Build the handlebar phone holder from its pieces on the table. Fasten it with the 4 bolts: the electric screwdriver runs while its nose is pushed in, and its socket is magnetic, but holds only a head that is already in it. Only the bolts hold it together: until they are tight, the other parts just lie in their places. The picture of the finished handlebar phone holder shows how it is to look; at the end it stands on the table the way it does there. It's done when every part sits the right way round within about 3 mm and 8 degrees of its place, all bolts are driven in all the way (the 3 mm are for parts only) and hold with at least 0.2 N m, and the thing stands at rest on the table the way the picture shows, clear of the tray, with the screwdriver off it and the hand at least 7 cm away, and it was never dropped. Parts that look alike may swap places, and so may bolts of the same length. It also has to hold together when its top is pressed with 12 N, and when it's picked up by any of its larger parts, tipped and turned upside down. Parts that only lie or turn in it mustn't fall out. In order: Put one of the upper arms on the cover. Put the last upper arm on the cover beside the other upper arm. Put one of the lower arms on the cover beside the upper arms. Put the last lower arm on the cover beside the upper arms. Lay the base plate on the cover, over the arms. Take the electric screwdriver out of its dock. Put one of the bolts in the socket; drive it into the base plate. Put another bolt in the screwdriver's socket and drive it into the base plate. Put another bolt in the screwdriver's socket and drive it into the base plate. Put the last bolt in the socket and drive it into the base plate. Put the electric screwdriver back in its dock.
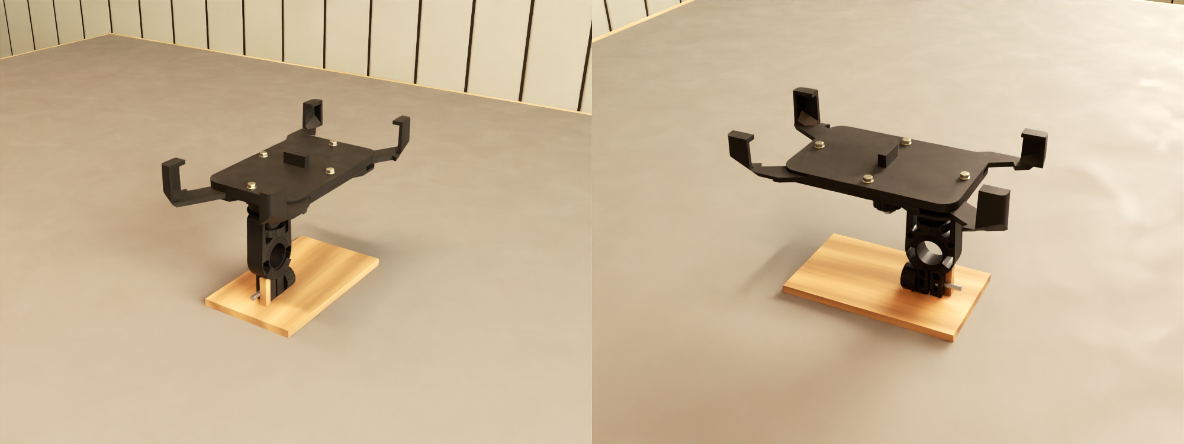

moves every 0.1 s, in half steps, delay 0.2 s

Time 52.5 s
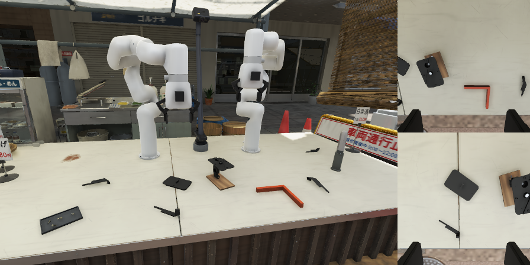C517 R476549443500600500598500519089e405483522 L553530473500600500598500519089e596483569

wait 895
R500500500500502500500
R501502498500506500500
R500506494500514500460
R502512490499528502460
R501516486499542502460
R503520482499554504460
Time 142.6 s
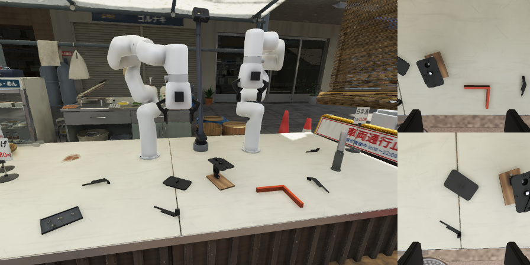C517 R476549442500600500599500511088e407483522 L553530473500600500598500519089e596483569

R501524477499562504460
R504526478497566503460
R503528475497570503466
R502528477497570503500
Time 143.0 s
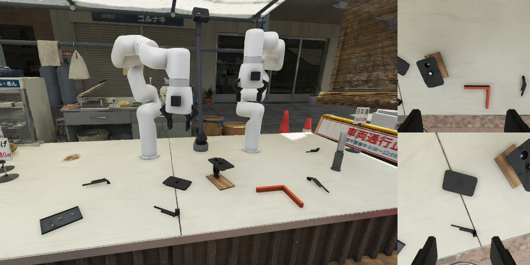C517 R477554438497600500596502471053e413482522 L553530473500600500598500519089e596483569

R501528477497572503500
R503526475495572502500
R503528475495568502500
R503528475495570502500
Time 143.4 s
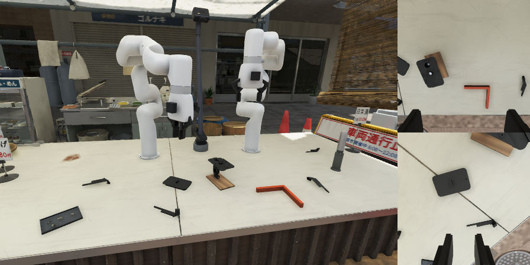C517 R478560433495600500568503426024e421481519 L553530473500600500598500519089e596483569

R501528475494570504500
R502526477494568504500
R501528477492570503500
R503528475492572503500
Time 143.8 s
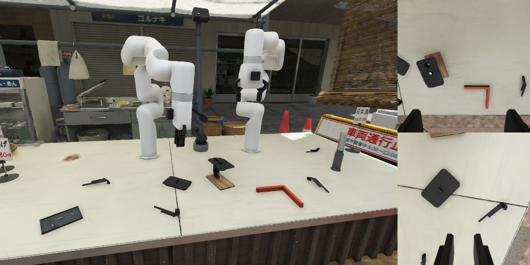C517 R478566428492600499523501403024e428482516 L553530473500600500598500519089e596483569

R504528478493568502500
R503528475490570503500
R501528475490570503500
R504528478490570503500
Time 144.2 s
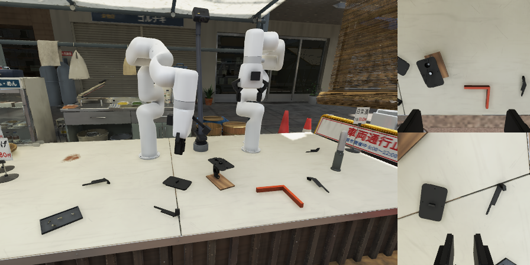C517 R479572423489599499472496404024e434483512 L553530473500600500598500519089e596483569

R501526475490570503500e537512487
R503526475490570503500
R505528476490570503500
R504524474488568502500
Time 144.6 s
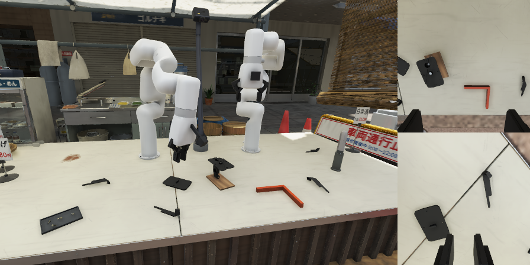C517 R479578418486599499428489432024e442486509 L553530473500600500598500519089e596483569

R501528477488568504500
R502528477488568504500
R504528478488568504500
R503526475486568503500
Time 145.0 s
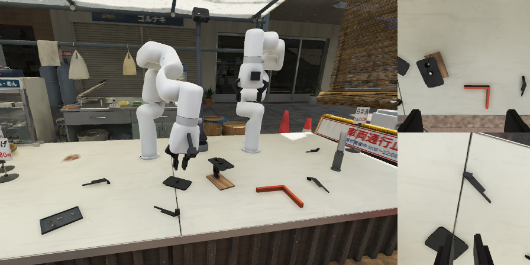C517 R480583413483599499404484477024e450489505 L553530473500600500598500519089e596483569

R501526475486570503500e540524490
R503526475487568501500
R502528477484568502500
R502526477484568502500
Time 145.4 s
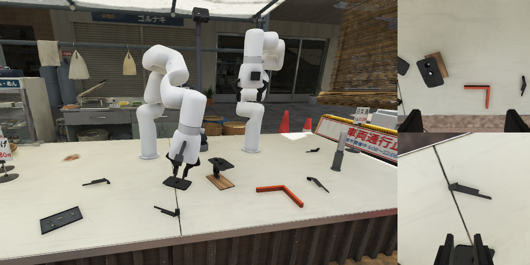C517 R481589408481598499406482528024e458494502 L553530473500600500598500519089e596483569

R503528475484568502500
R501530475484568502500
R501528475484568502500
R503526475484566502500
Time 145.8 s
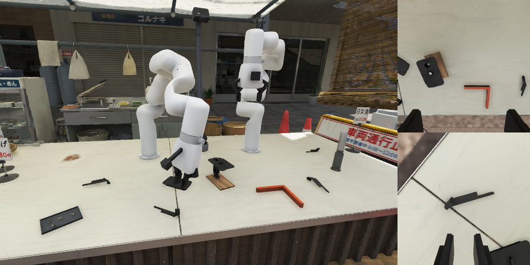C517 R481595403478598498432486572024e465501499 L553530473500600500598500519089e596483569

R502526477484562502500e534538490
R503524482486556503500
R501516486488544502500
R503510488491530501500
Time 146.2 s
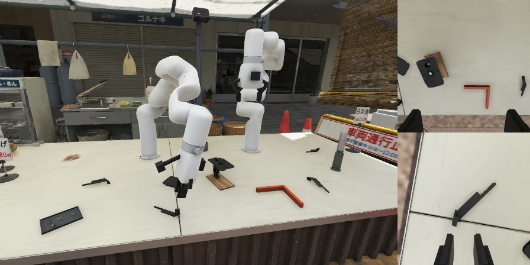C517 R482601398475597498473495596024e472508497 L553530473500600500598500519089e596483569

R498506493494518500500
hold
R500500500500502500500
hold
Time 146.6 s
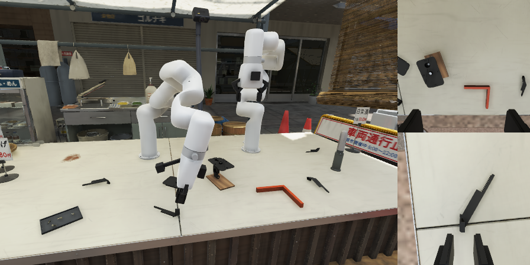C517 R482603396475597498493500600024e474511496 L553530473500600500598500519089e596483569

hold
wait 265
R500502500
R500506500
R498514499
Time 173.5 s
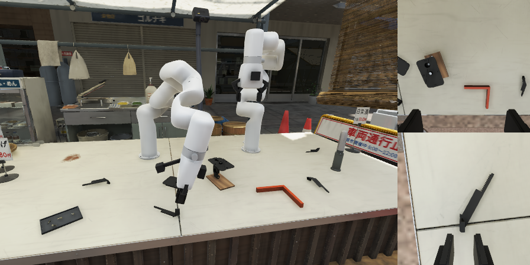C517 R482603396474597498493500600024e474511496 L553530473500600500598500519089e596483569

R496526499
R494536498500498500500
R494540498
R494538500
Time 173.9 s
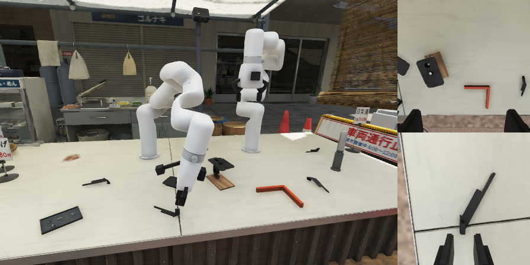C517 R482607395474597498493500600024e475513494 L553530473500600500598500519089e596483569

R496530500
R496524500
R494516498
R496510500
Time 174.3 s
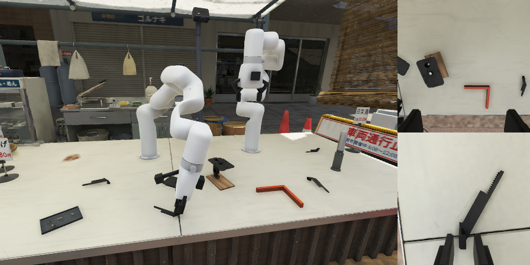C517 R481614395474597498492500600024e476515493 L553530473500600500598500519089e596483569

R498504499
hold
hold
R500500500500500500476
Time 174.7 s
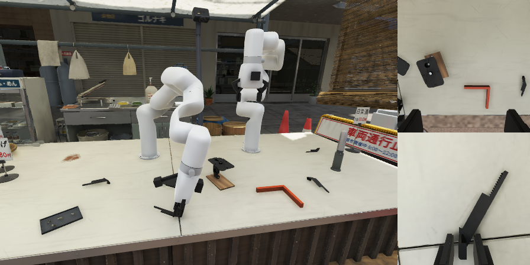C517 R480616395474597498492500600024e476515493 L553530473500600500598500519089e596483569

hold
hold
hold
hold
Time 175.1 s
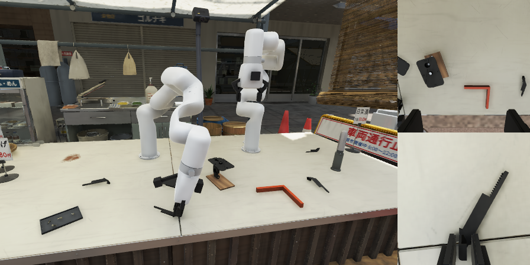C517 R480616395474597498492500600010e476515493 L553530473500600500598500519089e596483569

hold
hold
hold
hold
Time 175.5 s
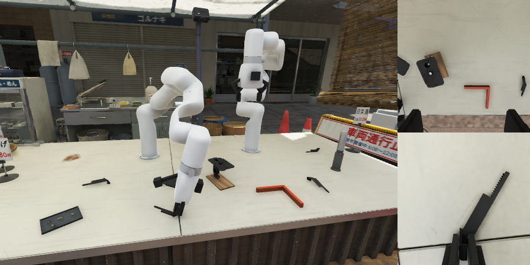C517 R480616395474597498492500600009e476515493 L553530473500600500598500519089e596483569

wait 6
R501496498
R501488498
R501476498
R500464500
R502458501
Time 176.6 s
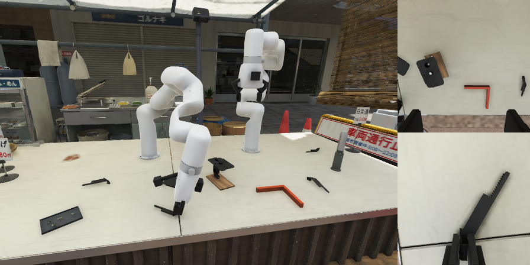C517 R480613395475597498492500600009e475514493 L553530473500600500598500519089e596483569

R500458500
R500466500
R500476500
R500488500
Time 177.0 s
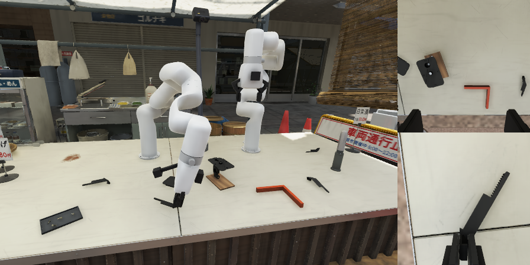C517 R480605395475597498492500600009e473511495 L553530473500600500598500519089e596483569

R500494500
hold
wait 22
R502498505500496500500
R507494514501490498500
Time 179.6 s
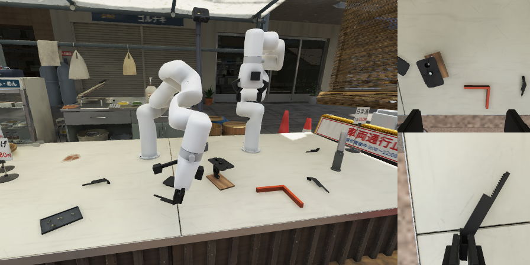C517 R480603395474597498492500600009e473510495 L553530473500600500598500519089e596483569

R515486527501482496500
R521480540503474497500e489468539
R529472557504462495500
R534466572507452494500
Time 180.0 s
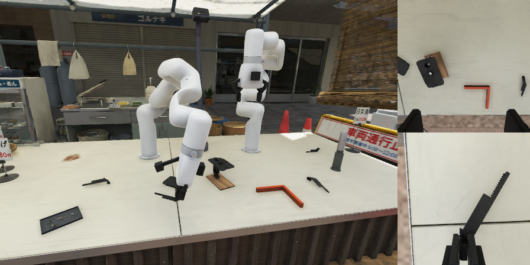C517 R483601400477597496480499598009e471506500 L553530473500600500598500519089e596483569

R537460575505450493500
R540462578505448493500
R543460582502444494500
R541460581502444494500
